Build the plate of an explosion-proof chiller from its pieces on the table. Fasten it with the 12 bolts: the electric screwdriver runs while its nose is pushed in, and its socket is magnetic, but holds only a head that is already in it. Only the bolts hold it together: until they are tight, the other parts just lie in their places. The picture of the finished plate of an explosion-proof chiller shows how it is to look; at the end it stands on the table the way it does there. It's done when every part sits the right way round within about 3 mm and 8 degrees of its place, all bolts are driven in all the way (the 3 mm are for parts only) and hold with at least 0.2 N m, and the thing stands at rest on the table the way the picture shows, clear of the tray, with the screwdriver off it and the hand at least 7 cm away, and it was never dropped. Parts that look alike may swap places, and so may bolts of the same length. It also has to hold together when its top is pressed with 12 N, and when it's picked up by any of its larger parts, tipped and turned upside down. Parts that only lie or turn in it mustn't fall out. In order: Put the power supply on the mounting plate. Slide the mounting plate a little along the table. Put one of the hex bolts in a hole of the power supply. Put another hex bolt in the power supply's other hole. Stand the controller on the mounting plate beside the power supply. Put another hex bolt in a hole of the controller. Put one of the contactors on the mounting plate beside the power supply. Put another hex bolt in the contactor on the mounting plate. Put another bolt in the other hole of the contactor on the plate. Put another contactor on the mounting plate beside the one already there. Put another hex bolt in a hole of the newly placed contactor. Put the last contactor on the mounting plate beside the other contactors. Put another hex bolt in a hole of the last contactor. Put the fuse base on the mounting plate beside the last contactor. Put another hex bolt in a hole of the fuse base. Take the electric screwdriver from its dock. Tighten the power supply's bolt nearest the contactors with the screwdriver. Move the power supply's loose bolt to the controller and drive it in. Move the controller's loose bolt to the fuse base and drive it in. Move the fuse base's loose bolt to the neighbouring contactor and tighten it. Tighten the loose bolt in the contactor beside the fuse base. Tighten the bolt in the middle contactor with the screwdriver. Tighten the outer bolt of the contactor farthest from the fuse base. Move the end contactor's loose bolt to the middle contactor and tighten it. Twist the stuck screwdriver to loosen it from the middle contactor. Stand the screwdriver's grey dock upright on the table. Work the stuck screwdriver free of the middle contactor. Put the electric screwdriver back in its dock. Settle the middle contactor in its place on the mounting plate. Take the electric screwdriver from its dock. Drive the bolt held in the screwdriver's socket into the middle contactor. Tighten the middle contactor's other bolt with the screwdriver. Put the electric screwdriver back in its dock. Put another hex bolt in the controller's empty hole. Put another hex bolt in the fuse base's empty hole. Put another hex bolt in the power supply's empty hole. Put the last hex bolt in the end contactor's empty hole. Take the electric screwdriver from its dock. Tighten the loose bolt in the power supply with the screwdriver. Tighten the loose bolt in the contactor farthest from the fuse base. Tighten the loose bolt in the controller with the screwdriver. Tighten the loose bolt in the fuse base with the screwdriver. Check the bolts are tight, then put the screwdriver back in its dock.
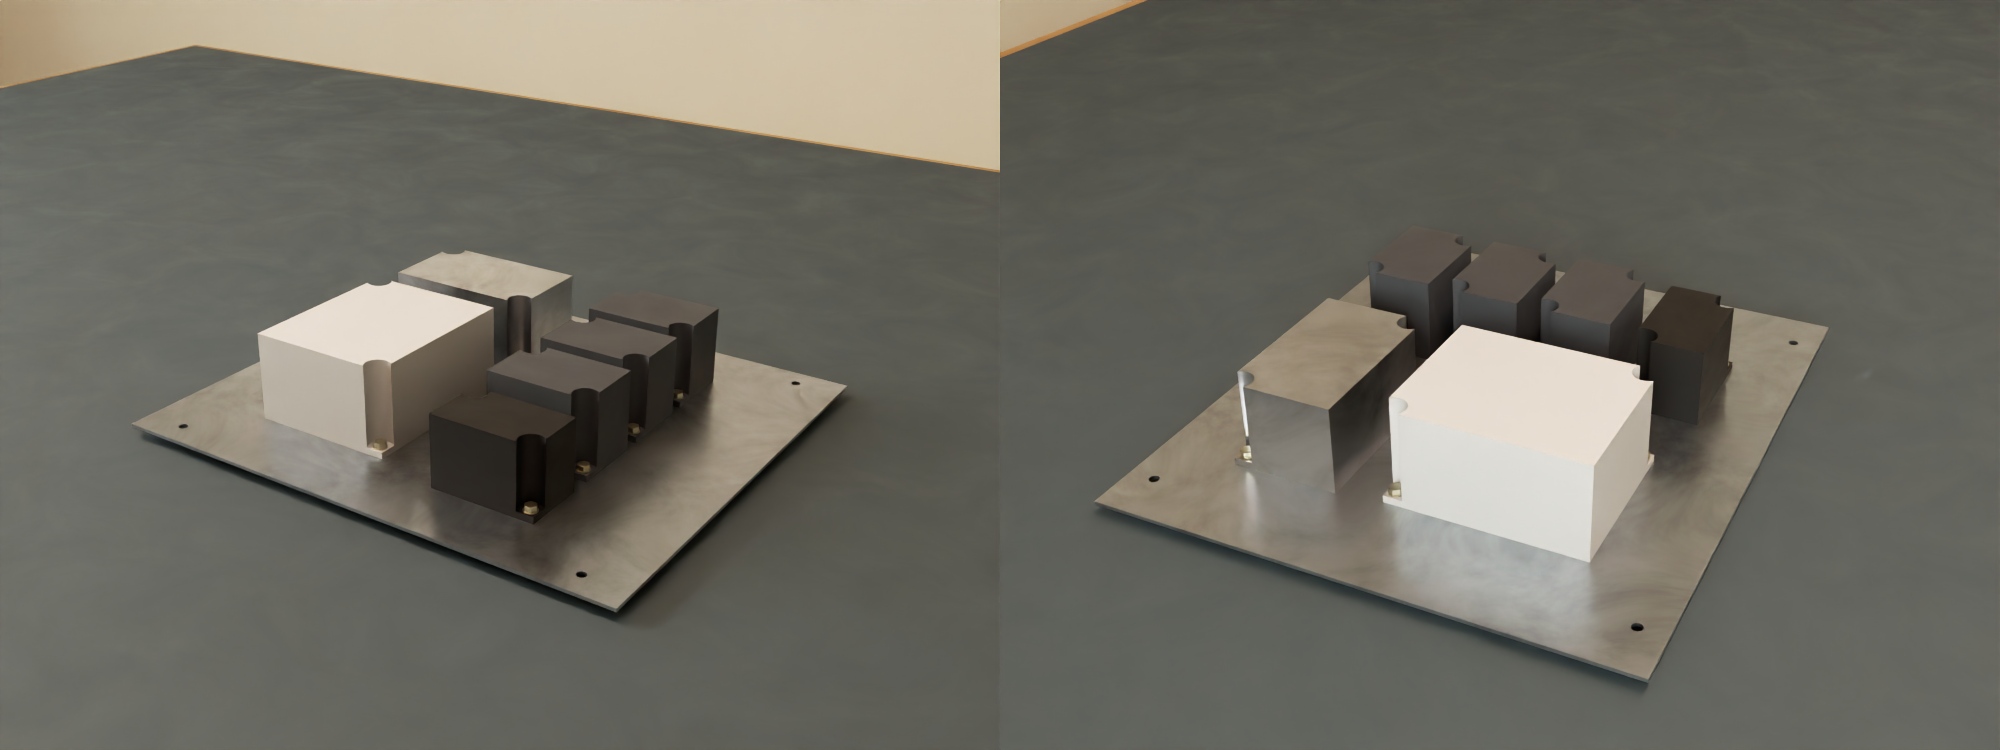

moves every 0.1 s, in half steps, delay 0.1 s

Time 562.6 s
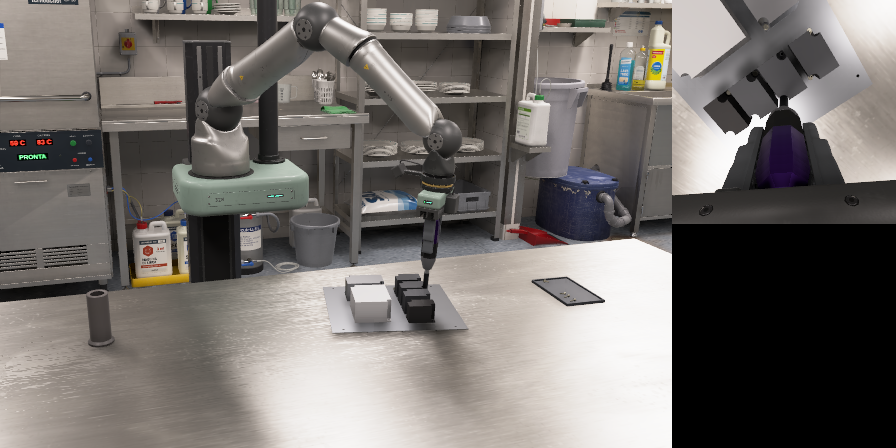C517 R552618591498600504542497591031e490508626

R498510501498534504500
R498508501498524504500
R498508501500514503500
hold
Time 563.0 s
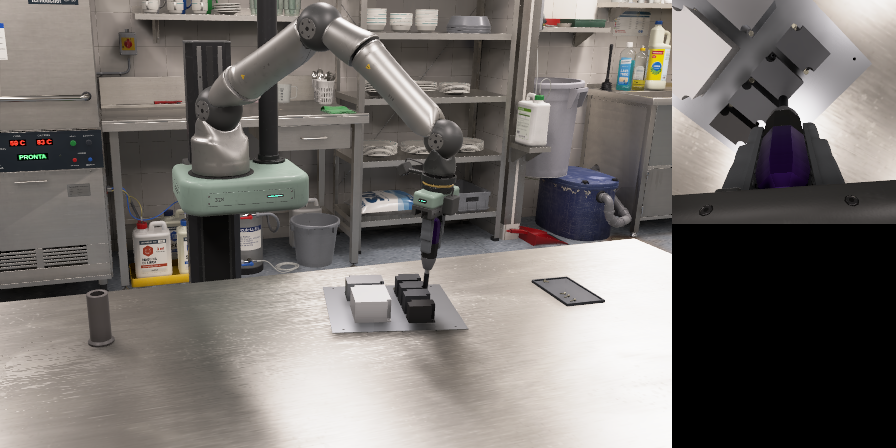C517 R553618590497600504560499580031e492508628

hold
hold
hold
hold
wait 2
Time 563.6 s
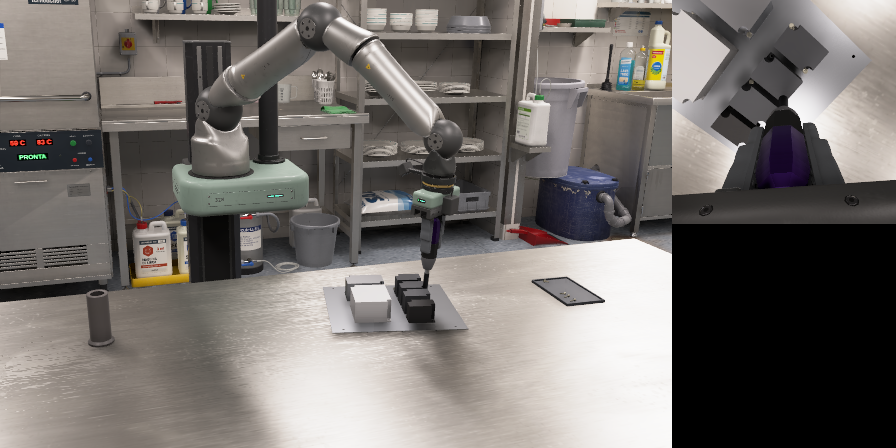C517 R553618590497600504562499579031e492508628

hold
hold
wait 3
R498502501
R500492500
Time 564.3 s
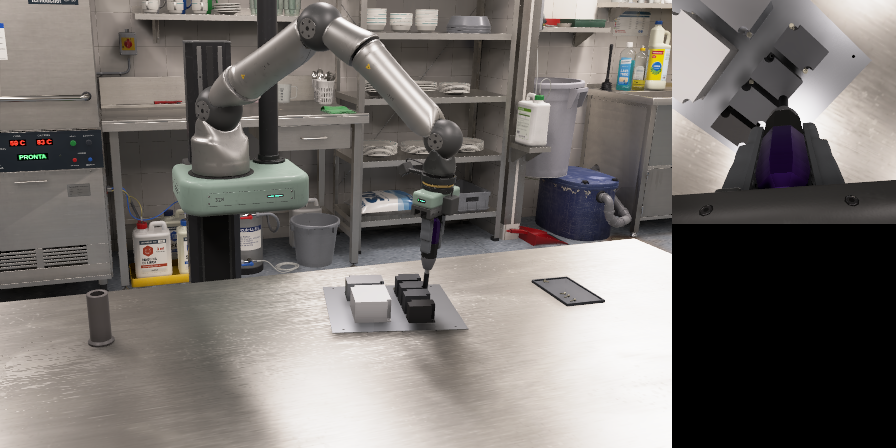C517 R553618590497600504562499579031e492508628

R502474499
R506454498
R510436499
R514442507501500502500
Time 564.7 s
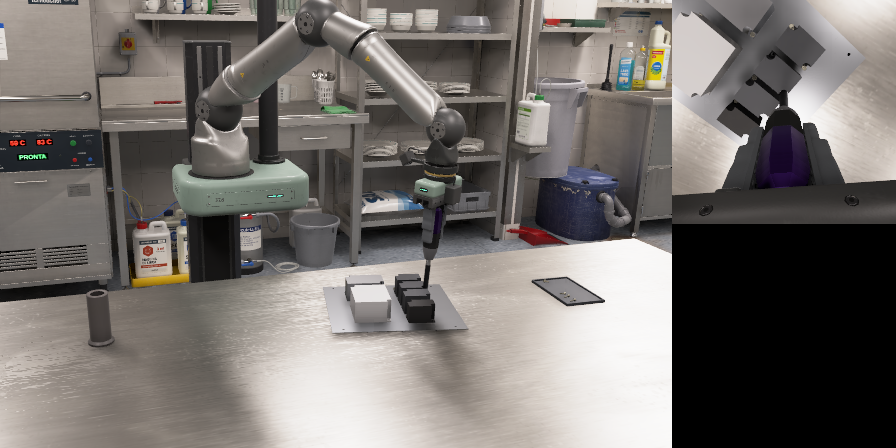C517 R554611590496600504562499579031e491506629

R515454521
R514472532503500503500
R511484532
R508494525501500502500
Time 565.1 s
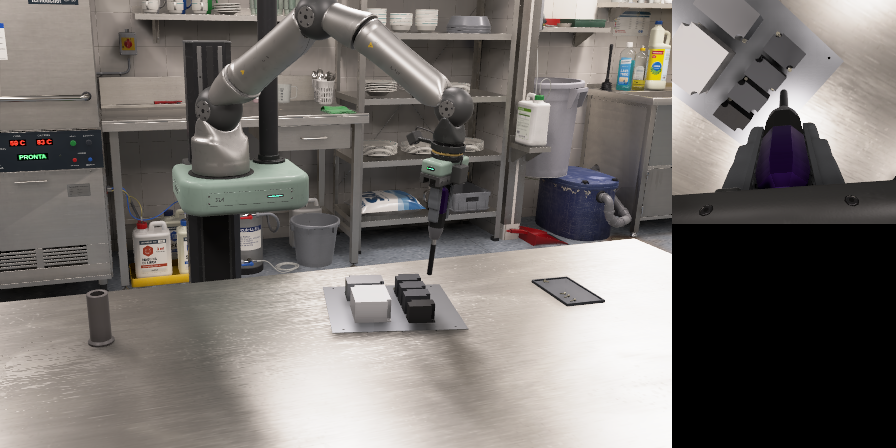C517 R557602595495600505562499579031e491503632

hold
R500500503
hold
R500498500
hold
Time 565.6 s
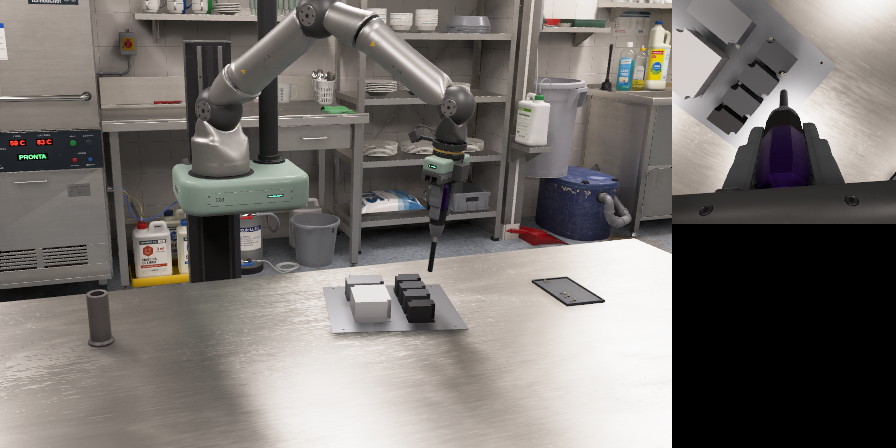C517 R557602597494600505562499579031e491502634

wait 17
R497500503
R488502508
R483510511
R481524511
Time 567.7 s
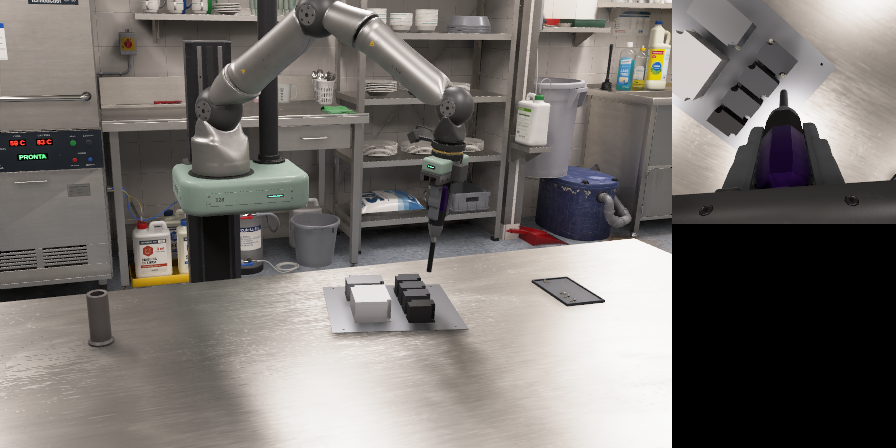C517 R556603598494600505562499579031e491501634

R486536509
R491544505
R495542504
R497532503
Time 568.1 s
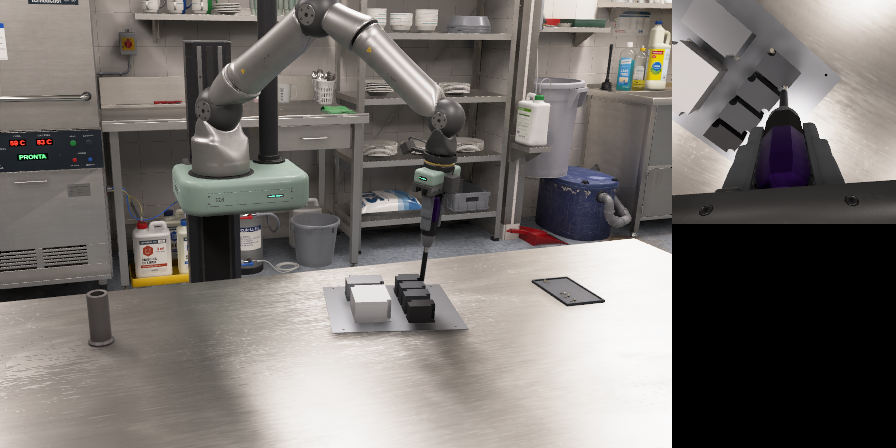C517 R553610600494600505562499579031e491502634

R498520501
R500510503500498500500
R501504502502492499500
R500502500502486499500
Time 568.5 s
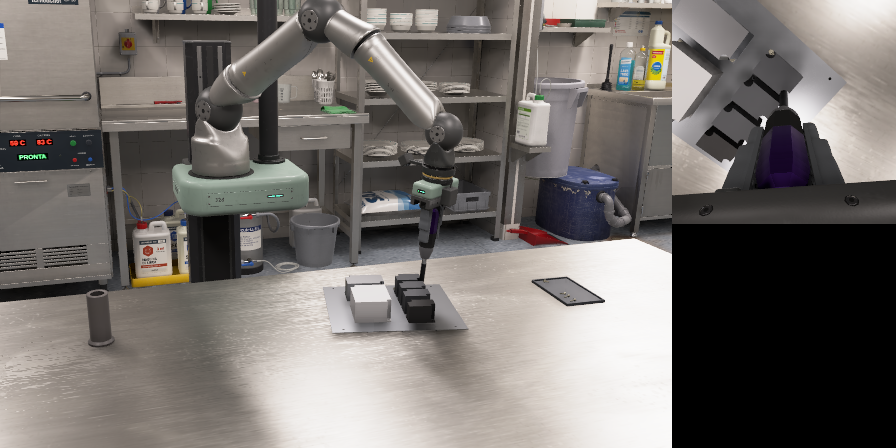C517 R553616600494600505561499579031e492504633

R502500499502480499500
R504500499502472499500
R504502499503456497500
R504500499506434495500
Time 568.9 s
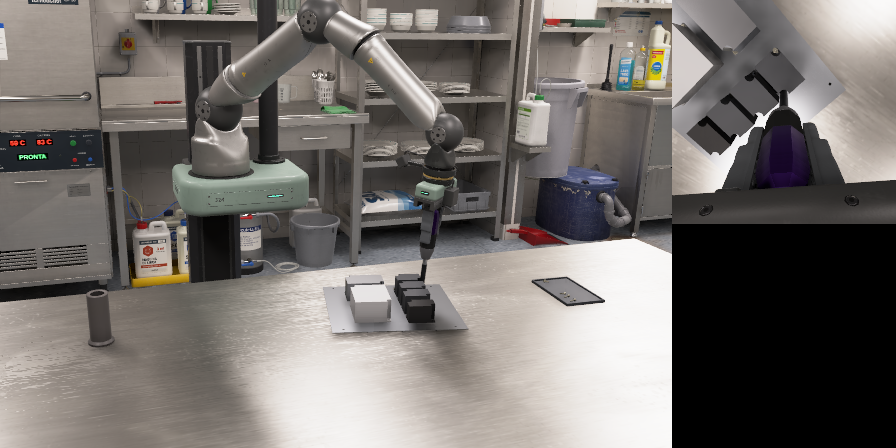C517 R553616601494600506548498588031e492505631

R502500499506418492500
R502500499508410491500
R502500499508406491500
R502500499506404492500
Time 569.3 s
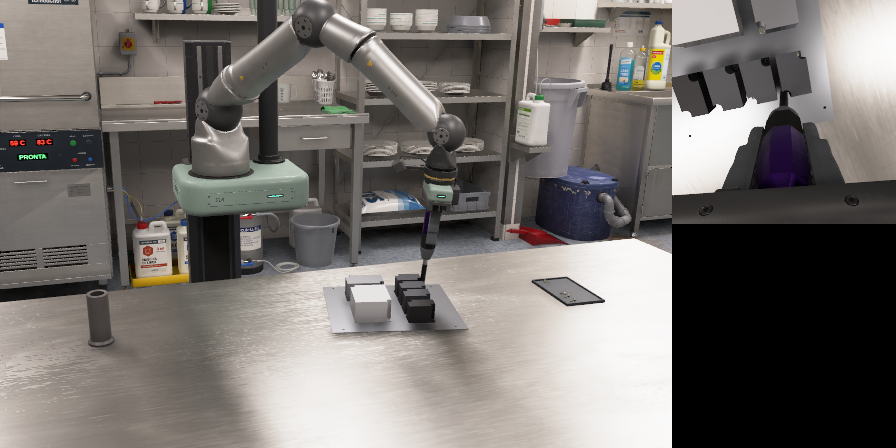C517 R553616601494599508490491599031e489507626

R502500499505406490500
R500500497506412492500
R499500498506418492500
R498500501505422490500
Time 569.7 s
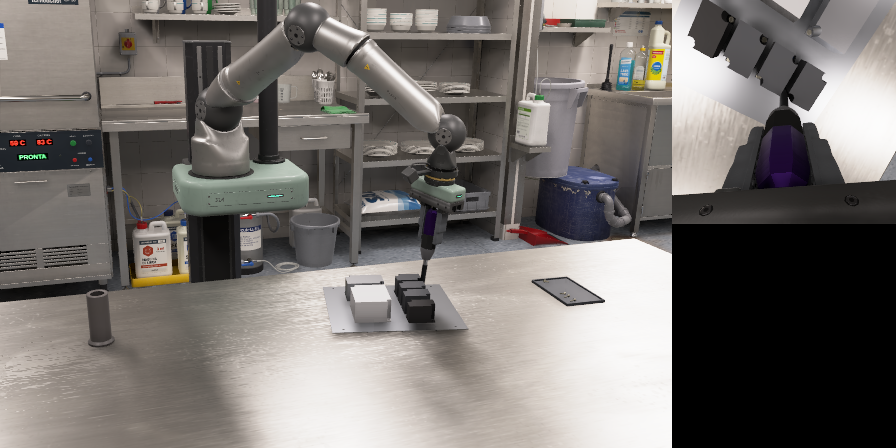C517 R551616601492599509427488567031e485509620

R498500501505426493500
R498500501505432493500
R497500503503444495500
R496500501503460497500
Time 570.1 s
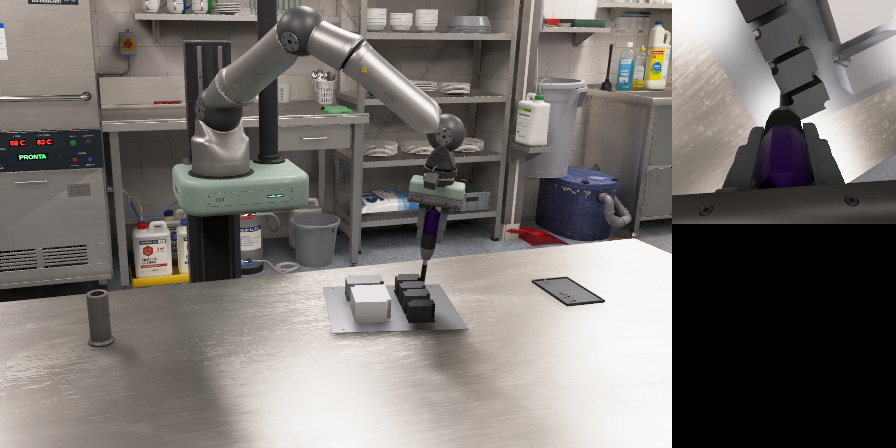C517 R550616601492599509402490516031e482511616

R498500501502478499500
hold
hold
hold
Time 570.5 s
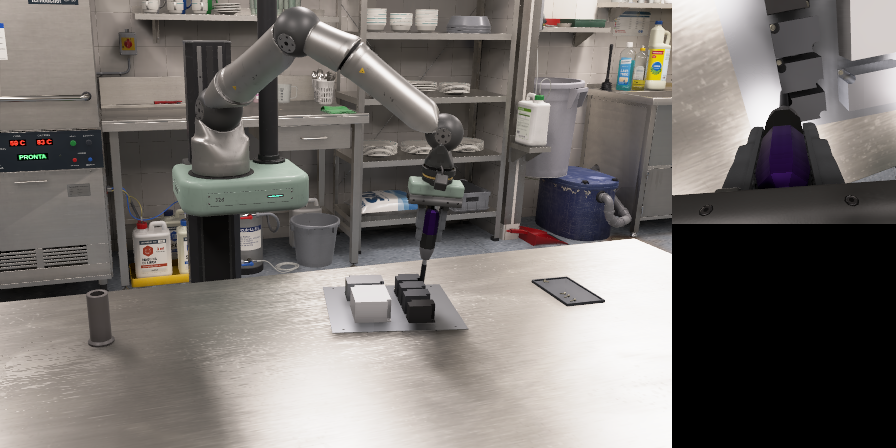C517 R549616601492599509400492497031e481511614

hold
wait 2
R500500500500496500500
R500500500502492499500
R498500501502488499500
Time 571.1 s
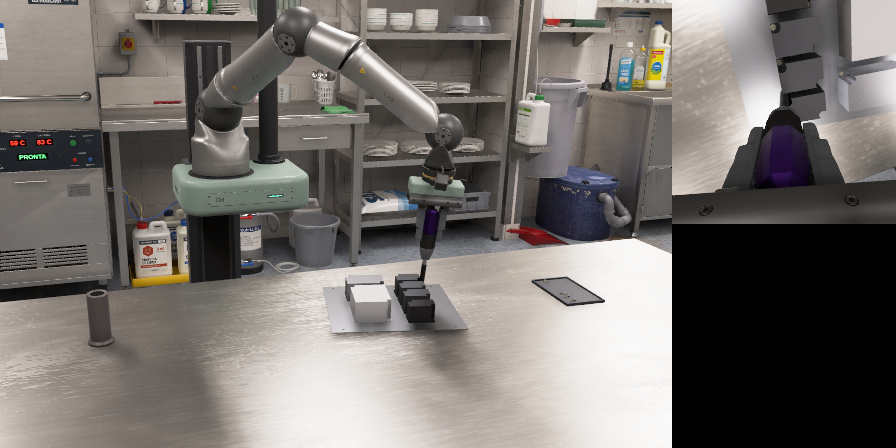C517 R549616601492599509400492495031e481511614

R498500501502484499500
R498500501502482499500
R497500500502482499500
R499500498500486500500
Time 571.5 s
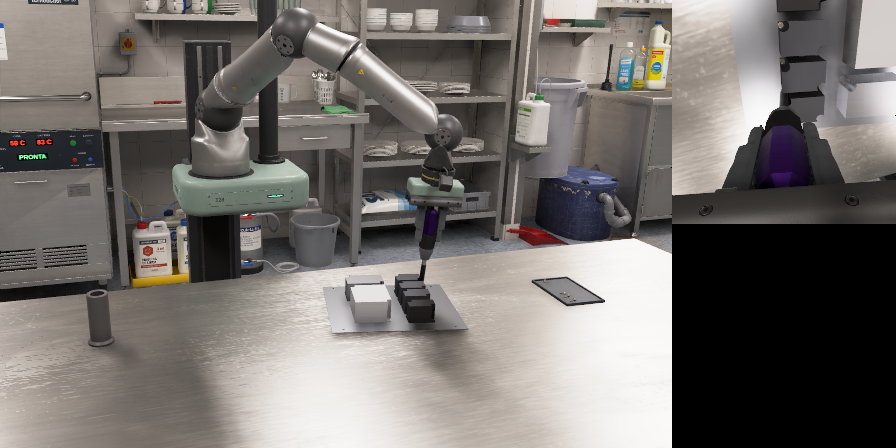C517 R548616601492599509402493482031e480511613

R500498500500490500500
hold
hold
hold
hold
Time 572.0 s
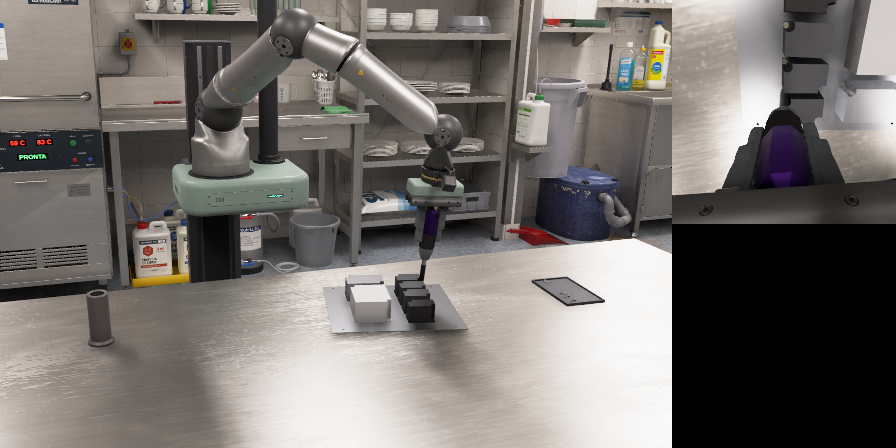C517 R548616600491599509403494476031e479512613

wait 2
R497500500
hold
R496500501497498500500
R494502502496498498500
R496504501
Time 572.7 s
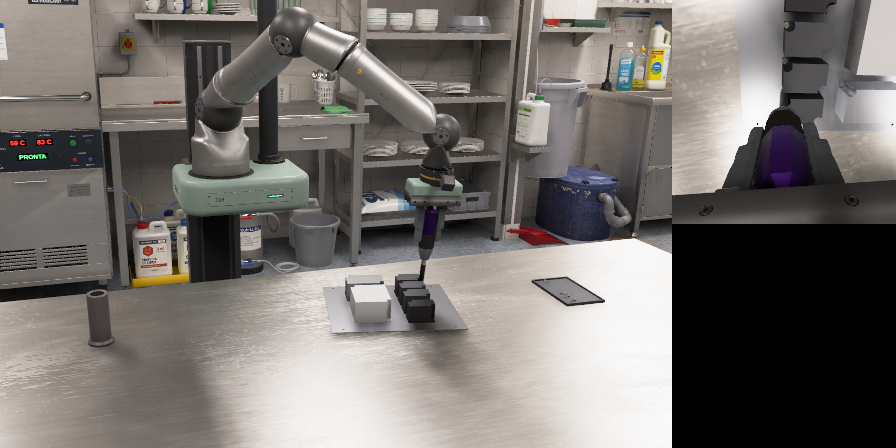C517 R548616601493599508403495476031e479511613

R497506500
hold
R497508500
R497508500498504501500
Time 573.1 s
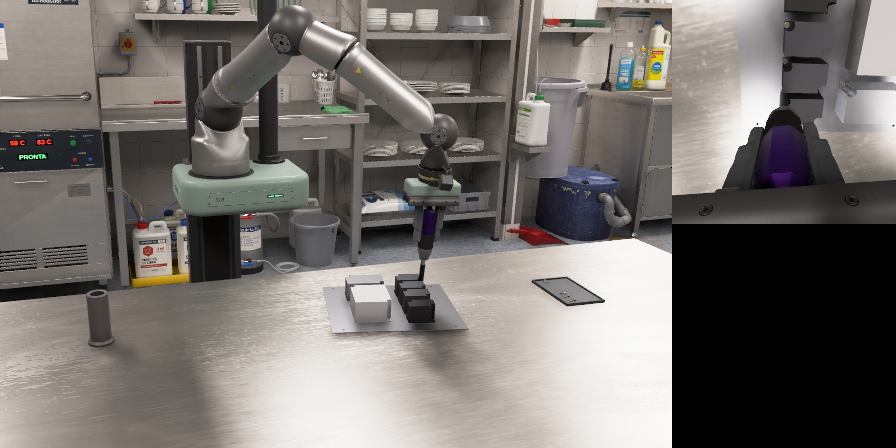C517 R548616601494600507403495476031e478510613

R497508500498512501500
R498508501498520504500
R498508501497530505500
R498508501497540505500
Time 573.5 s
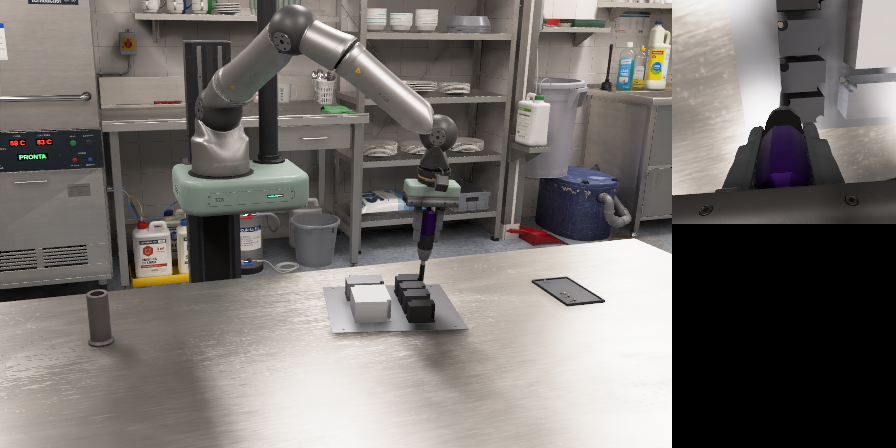C517 R548617601494600508401495487031e479510614

R498506501497544503500
R498506501495544504500
R500506500497544505500
R500508500498542504500
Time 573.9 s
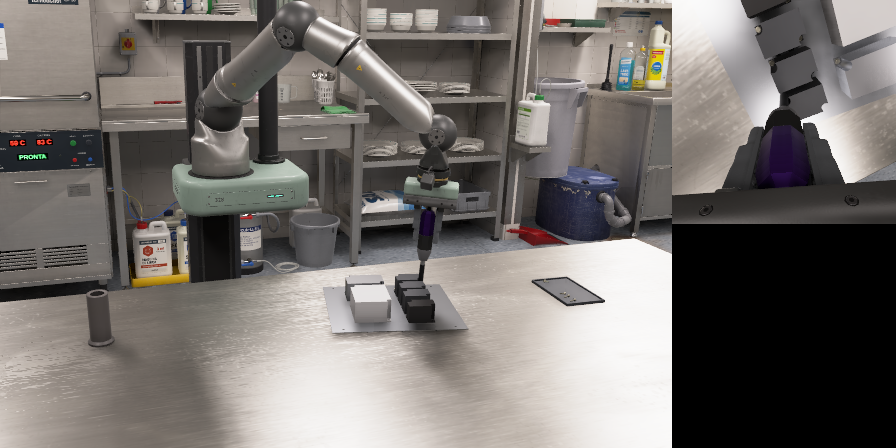C517 R548617602495600507402493520031e480508616

R498508501498542504500
R498508501495544504500
R500508500495544504500
R500506500498544504500
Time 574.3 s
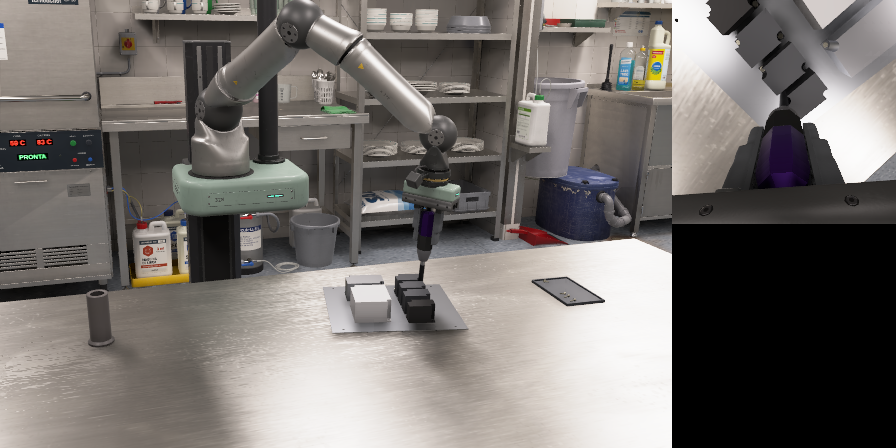C517 R549617603495600507414492551031e482507619

R500508500498544504500
R500508500497544503500
R498508501495544504500
R498508501495544504500
